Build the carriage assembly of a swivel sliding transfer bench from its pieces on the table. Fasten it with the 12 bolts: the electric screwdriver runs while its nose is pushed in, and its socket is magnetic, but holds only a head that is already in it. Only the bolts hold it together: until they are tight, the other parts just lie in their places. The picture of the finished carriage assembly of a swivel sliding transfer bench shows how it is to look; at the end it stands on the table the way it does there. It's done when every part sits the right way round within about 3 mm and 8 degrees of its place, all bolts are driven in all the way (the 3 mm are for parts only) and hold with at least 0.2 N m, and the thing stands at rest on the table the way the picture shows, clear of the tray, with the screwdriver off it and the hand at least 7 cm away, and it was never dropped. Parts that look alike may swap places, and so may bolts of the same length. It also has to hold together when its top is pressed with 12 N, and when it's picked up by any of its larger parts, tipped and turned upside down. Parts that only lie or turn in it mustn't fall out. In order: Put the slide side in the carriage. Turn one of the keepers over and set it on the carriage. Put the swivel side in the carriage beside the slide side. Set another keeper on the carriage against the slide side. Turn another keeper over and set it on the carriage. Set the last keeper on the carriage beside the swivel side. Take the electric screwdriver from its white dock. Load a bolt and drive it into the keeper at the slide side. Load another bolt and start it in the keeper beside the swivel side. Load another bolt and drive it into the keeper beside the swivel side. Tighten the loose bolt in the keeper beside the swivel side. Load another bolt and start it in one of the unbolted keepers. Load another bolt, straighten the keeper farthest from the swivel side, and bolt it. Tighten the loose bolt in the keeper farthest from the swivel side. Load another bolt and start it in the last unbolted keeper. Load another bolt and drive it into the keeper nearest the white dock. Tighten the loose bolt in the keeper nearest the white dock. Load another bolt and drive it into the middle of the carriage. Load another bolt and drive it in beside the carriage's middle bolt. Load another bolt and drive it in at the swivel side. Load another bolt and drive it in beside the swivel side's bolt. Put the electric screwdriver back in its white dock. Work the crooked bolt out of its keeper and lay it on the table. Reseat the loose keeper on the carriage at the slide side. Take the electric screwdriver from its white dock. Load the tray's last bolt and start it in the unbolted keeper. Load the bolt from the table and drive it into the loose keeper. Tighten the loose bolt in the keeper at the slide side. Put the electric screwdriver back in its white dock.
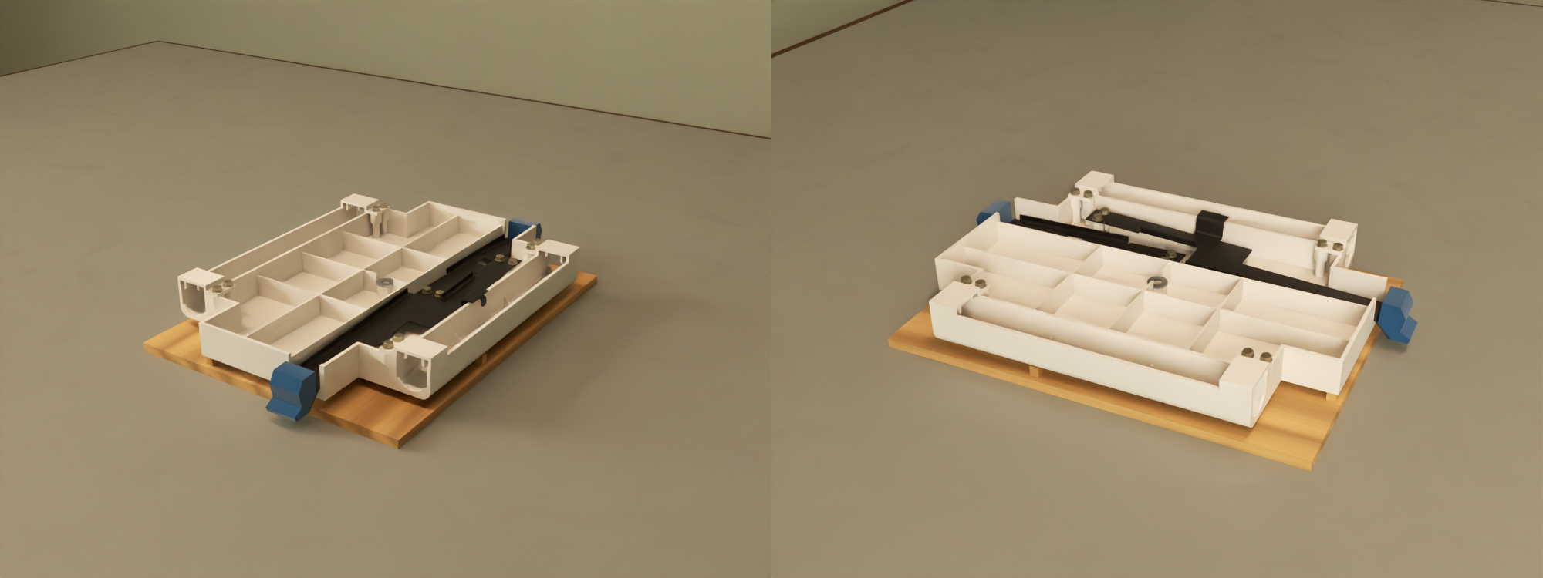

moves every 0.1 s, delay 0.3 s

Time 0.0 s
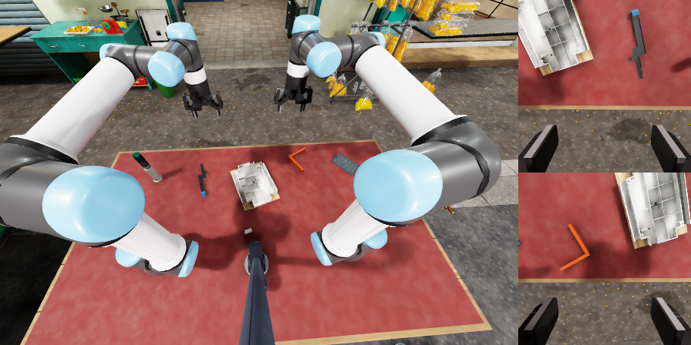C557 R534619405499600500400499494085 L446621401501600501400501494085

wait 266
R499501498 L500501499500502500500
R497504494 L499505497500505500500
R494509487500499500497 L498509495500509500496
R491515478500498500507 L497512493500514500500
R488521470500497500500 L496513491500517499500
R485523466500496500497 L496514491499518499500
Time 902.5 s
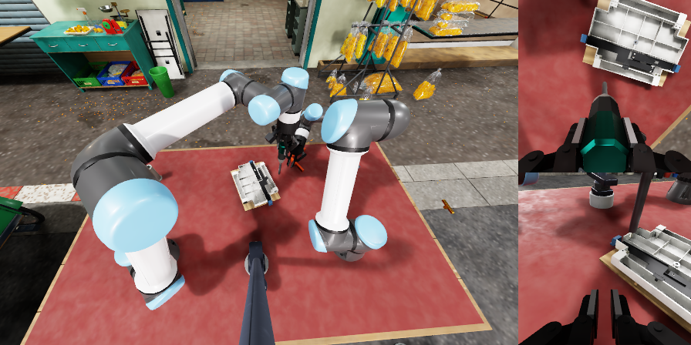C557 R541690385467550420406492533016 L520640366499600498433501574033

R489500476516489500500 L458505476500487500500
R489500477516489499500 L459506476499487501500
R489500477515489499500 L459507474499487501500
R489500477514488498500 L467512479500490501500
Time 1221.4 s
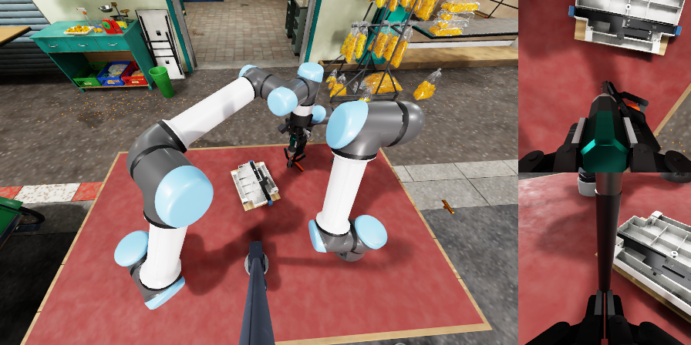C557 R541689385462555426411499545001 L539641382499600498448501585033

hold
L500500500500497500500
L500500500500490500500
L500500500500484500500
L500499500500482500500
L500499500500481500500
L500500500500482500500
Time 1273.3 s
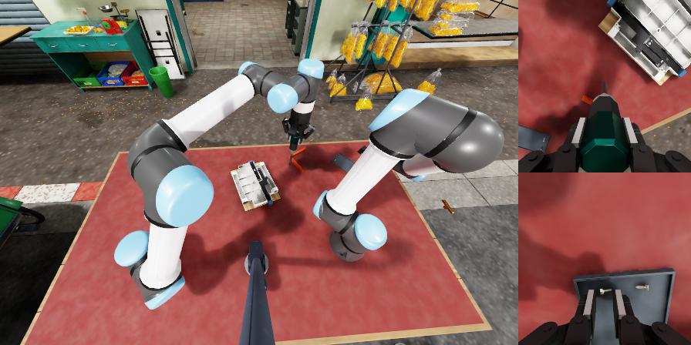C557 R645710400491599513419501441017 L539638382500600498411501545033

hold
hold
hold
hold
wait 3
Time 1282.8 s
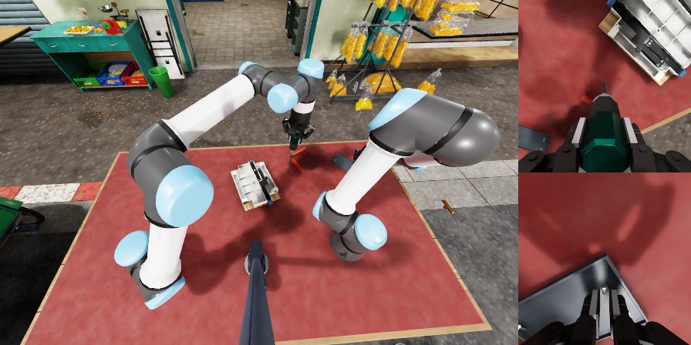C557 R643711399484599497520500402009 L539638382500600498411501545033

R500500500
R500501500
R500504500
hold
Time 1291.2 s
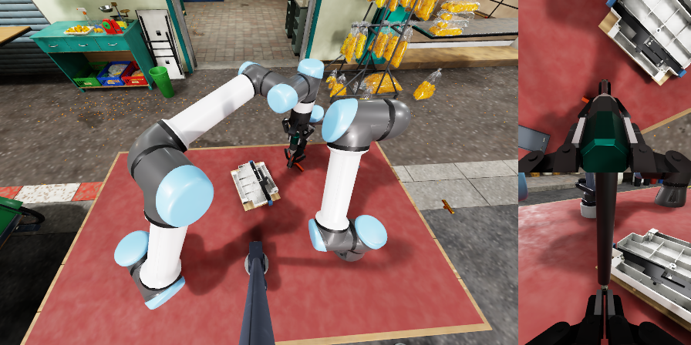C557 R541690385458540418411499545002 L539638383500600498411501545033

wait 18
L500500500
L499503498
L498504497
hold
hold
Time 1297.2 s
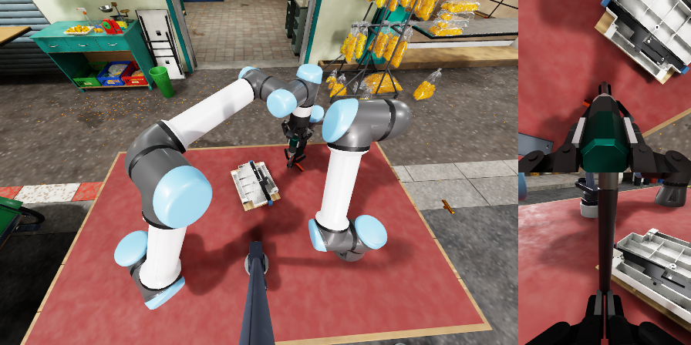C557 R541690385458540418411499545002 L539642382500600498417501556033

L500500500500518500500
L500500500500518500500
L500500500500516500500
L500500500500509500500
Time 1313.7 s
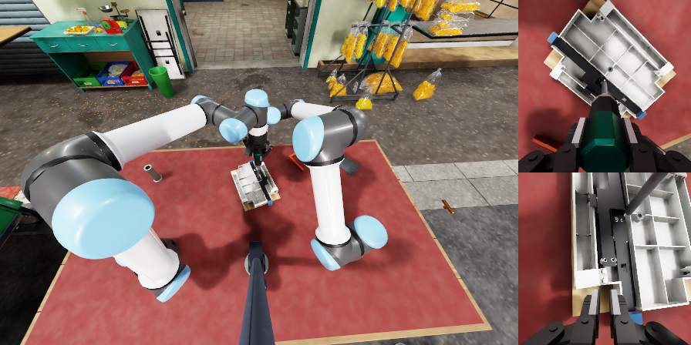C557 R500703406492582443409471472009 L499659376501600498411502545033

R500507499
R500504499
hold
hold
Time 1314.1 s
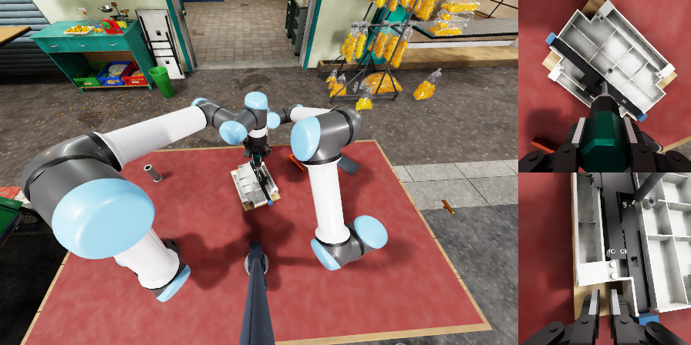C557 R499709406492582444408472472009 L498660376501600498411502545033

hold
hold
hold
hold
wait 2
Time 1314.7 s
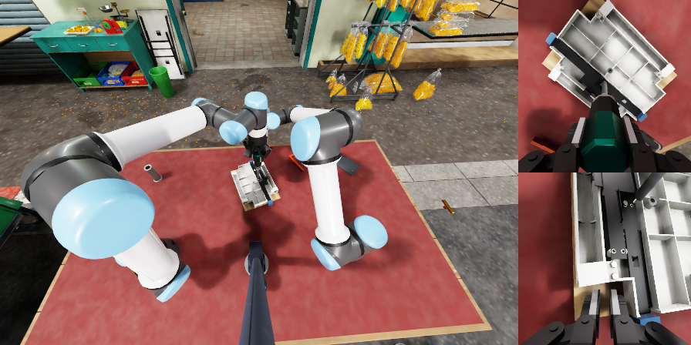C557 R499709406492582444408472472009 L498660376501600498411502545033

hold
hold
hold
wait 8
L500500499
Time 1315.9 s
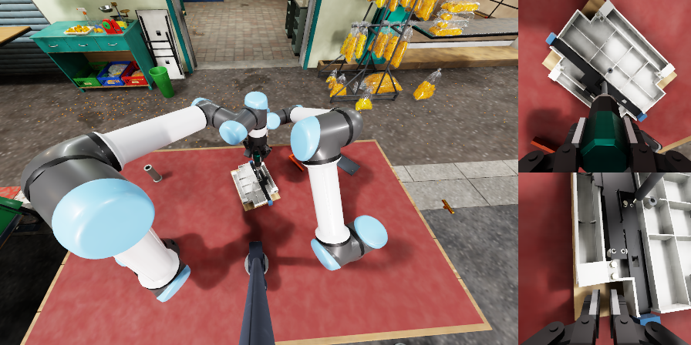C557 R499709406492582444408472472009 L498660376501600498411502545033

L500501499
hold
L500500500
L500501500
hold
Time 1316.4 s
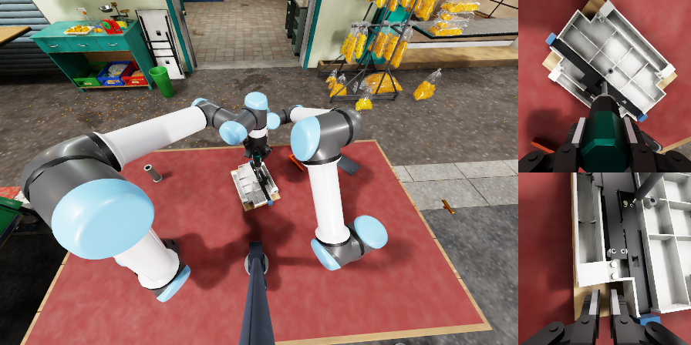C557 R499709406492582444408472472009 L498661375501600498411502545033

L500500500
L500500500
L500501500
L500501500
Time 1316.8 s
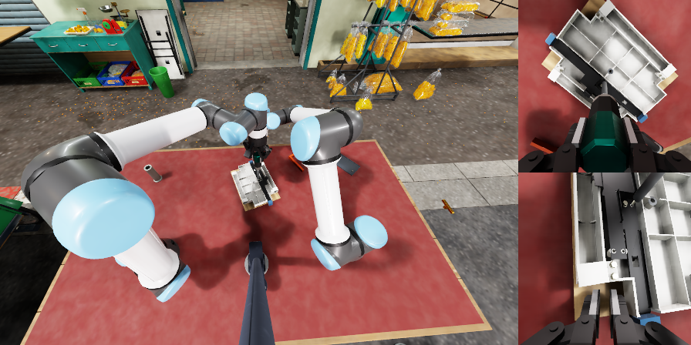C557 R499709406492582444408472472009 L498661375501600498411502545033

hold
L499500500
L499501500
hold
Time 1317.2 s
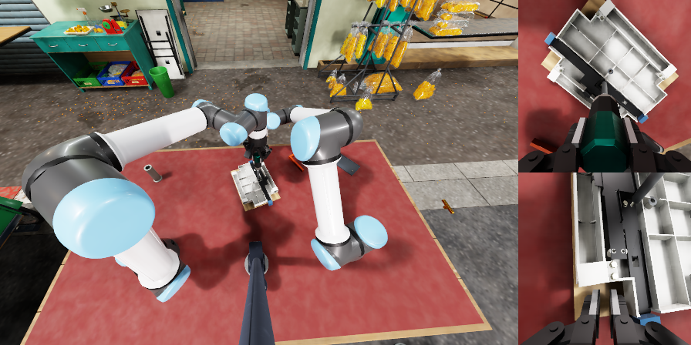C557 R499709406492582444408472472009 L498662375501600498411502545033

L500500500
L500500500
L500501500
hold
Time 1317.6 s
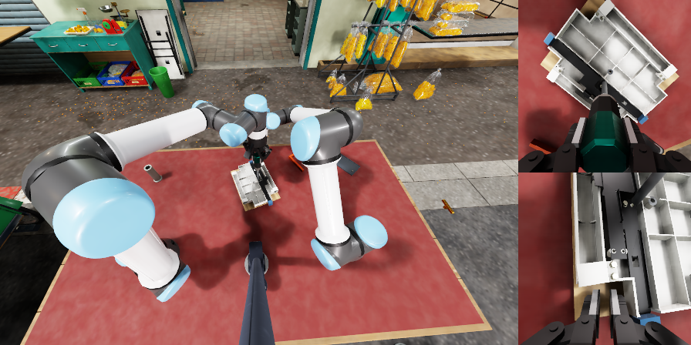C557 R499709406492582444408472472009 L498663375501600498411502545033

L500500499
hold
L501501500
hold
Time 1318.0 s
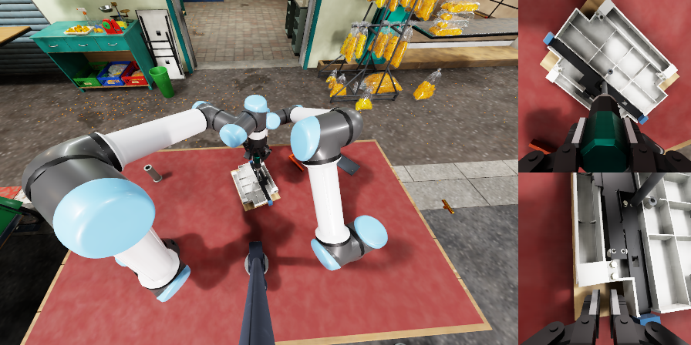C557 R499709406492582444408472472009 L498663375501600498411502545033

L501501501
L500501501
L499501501
hold
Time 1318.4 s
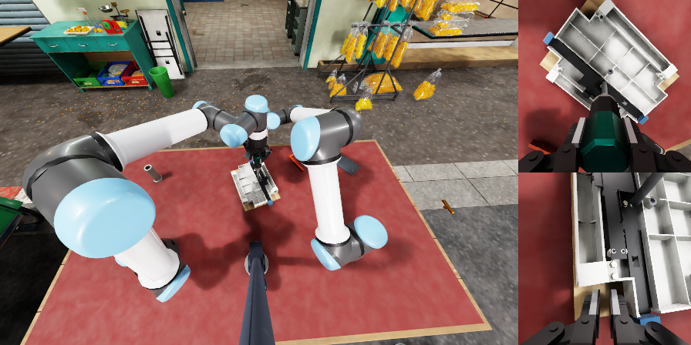C557 R499709406492582444408472472009 L498663375500600498411501545033

L499501499
hold
L500501498
L501501499
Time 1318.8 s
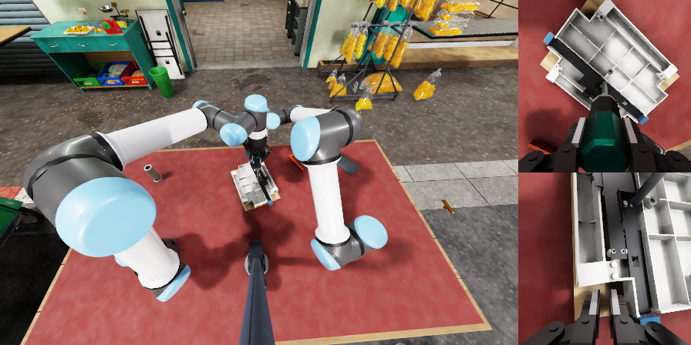C557 R500709406492582444408472472009 L498663376501600498411502545033

L502501500
hold
L501501500499500500500
hold
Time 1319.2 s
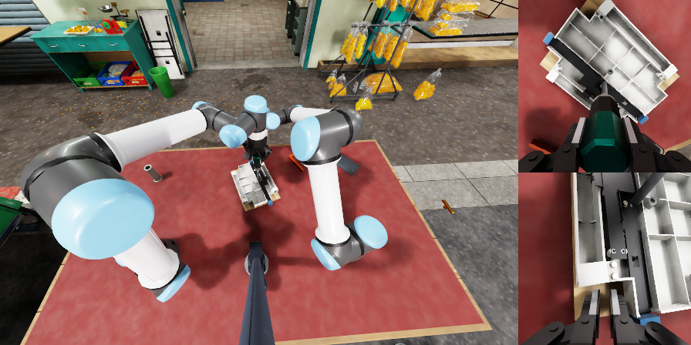C557 R499709406492582444408472472009 L498663375501600499411501545033

hold
hold
hold
hold
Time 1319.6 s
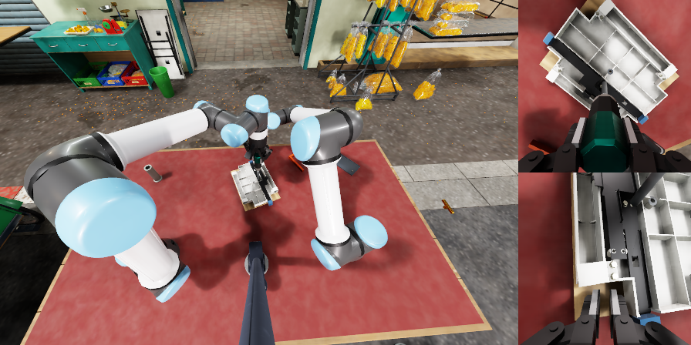C557 R499709406492582444408472472009 L499663375500600498411501545033

hold
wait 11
L499501500
hold
hold
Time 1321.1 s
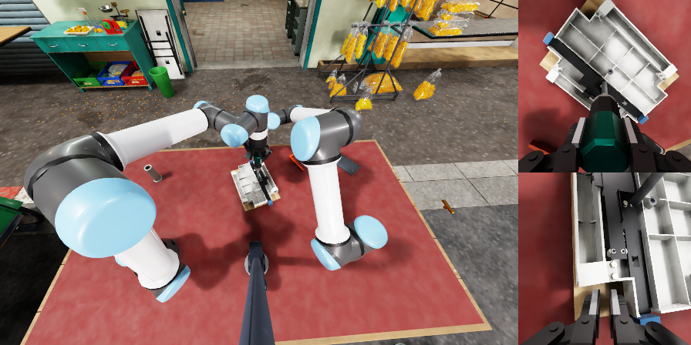C557 R499709406492582444408472472009 L499663375500600498411501545033

L500501500
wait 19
L500503500
L500504500
L500504500
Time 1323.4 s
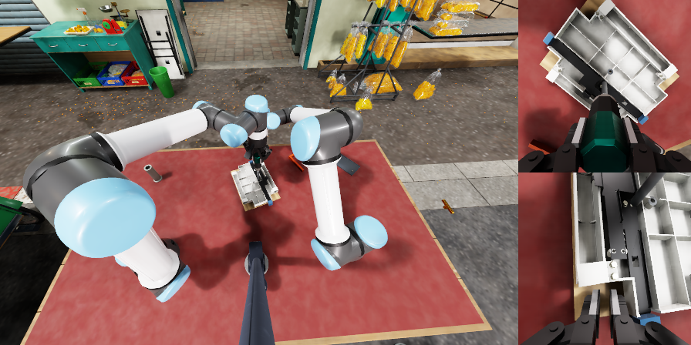C557 R499709406492582444408472472009 L498663375500600498411501545033

L500504500
hold
L500504500
hold
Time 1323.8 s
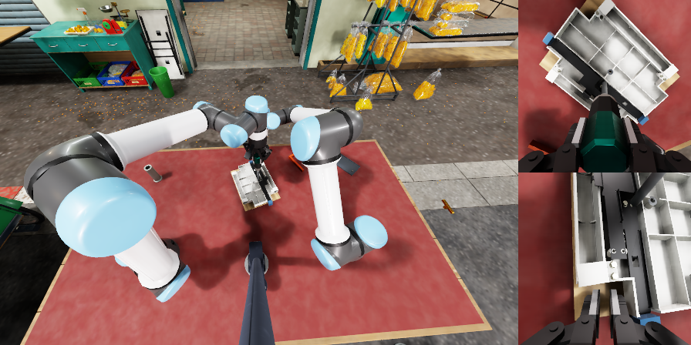C557 R499709406492582444408472472009 L498664375500600498411501545033

L500504500
L500504500
L500505500
hold
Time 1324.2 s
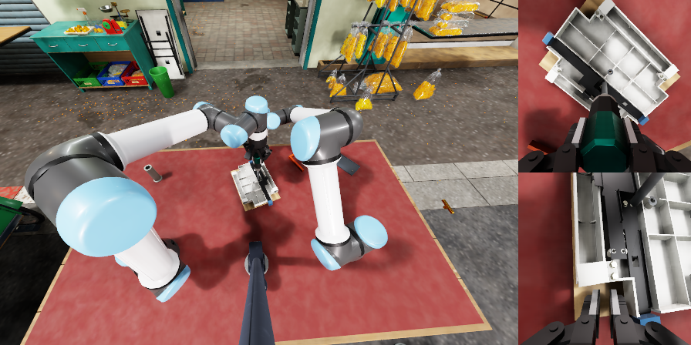C557 R499709406492582444408472472009 L498664375500600498411501545033

hold
hold
hold
hold
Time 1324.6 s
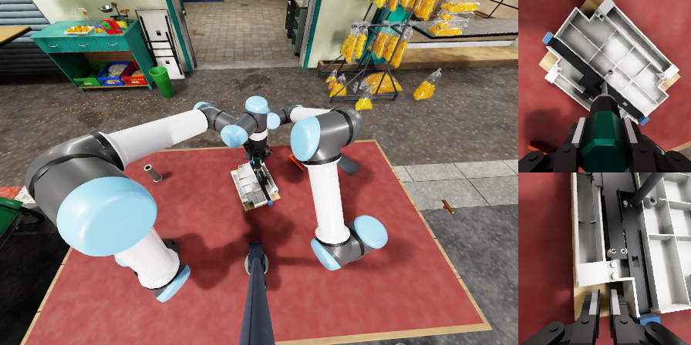C557 R499709406492582444408472472009 L498664376500600498411501545033

hold
L500505500
hold
hold
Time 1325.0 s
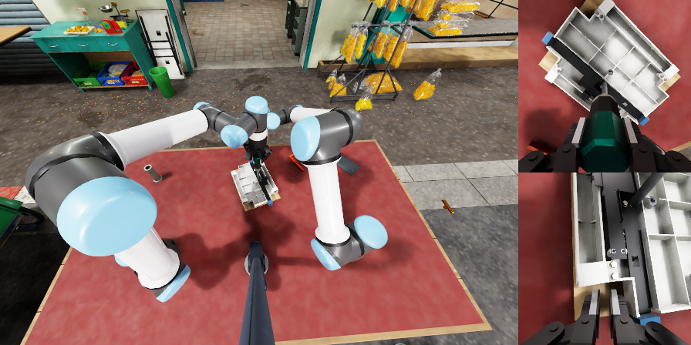C557 R499709406492582444408472472009 L498664376500600498411501545033

hold
hold
hold
L500505500
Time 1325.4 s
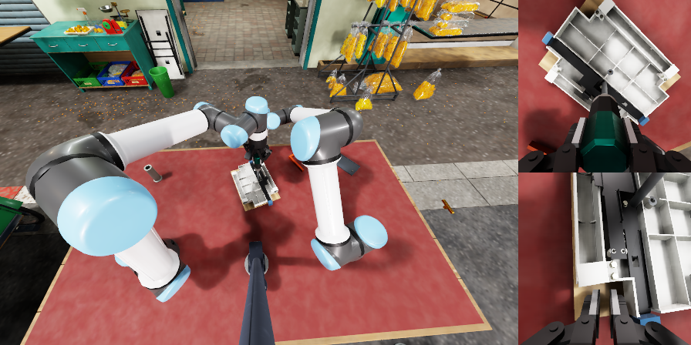C557 R499709406492582444408472472009 L499665376500600498411501545033

hold
hold
hold
hold
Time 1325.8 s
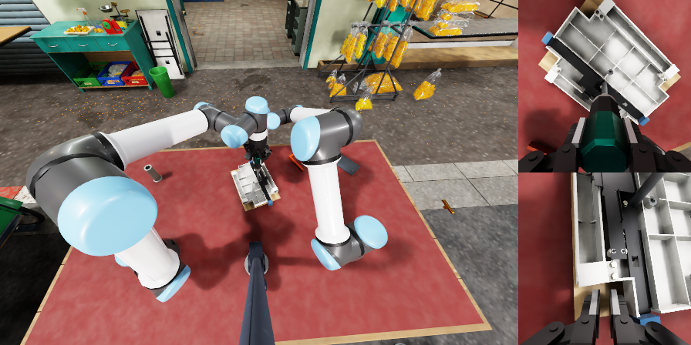C557 R499709406492582444408472472009 L499665376500600498411501545033

hold
hold
hold
hold
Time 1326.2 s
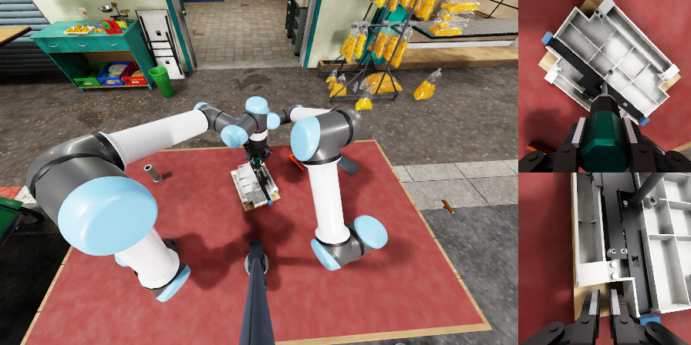C557 R499709406492582444408472472009 L499665376500600498411501545033

L499505500
hold
hold
L500504499
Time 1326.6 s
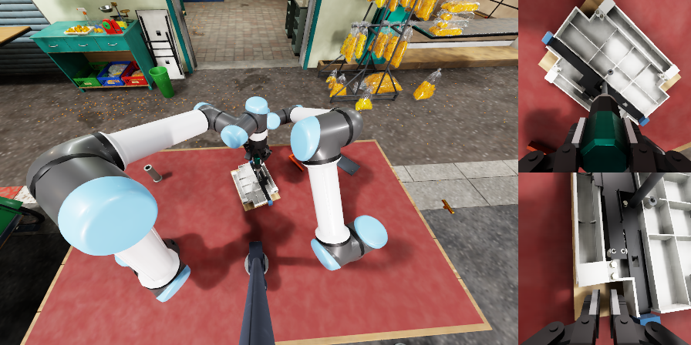C557 R499709406492582444408472472009 L499665376501600498410501544033

hold
hold
hold
hold
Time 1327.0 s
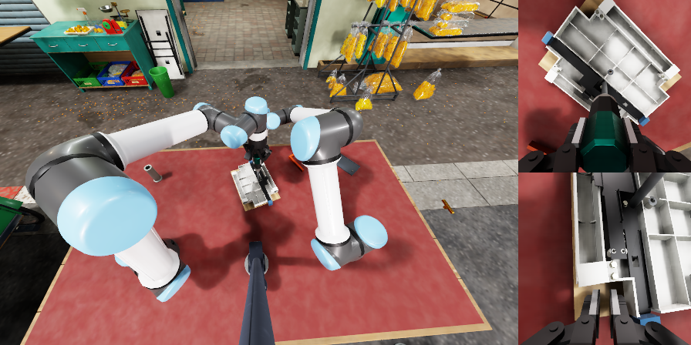C557 R499709406492582444408472472009 L498665376501600498411501545033

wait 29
L500502500
L500498500
L500490500
L499481500
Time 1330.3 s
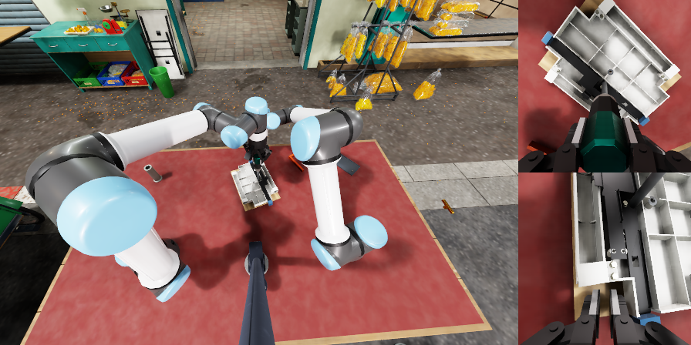C557 R499709406492582444408472472009 L499665376501600498411501545033

L499476500
R500502500 L500485500
R500499500
R500493500
